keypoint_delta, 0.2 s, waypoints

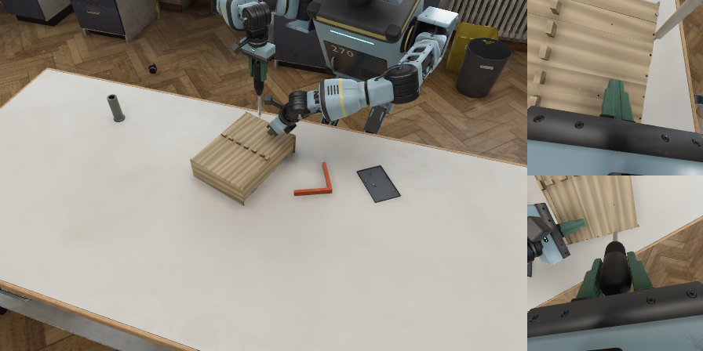R -34 819 1173, 0 100 -1, -79 0 61, 36. L 9 996 1081, -43 84 34, 61 0 79, 0. Base. Camera 1107, -1 75 66, 100 2 0

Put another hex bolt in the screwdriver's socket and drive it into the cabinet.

R496501504474500522530500478 L500499500 B500500500
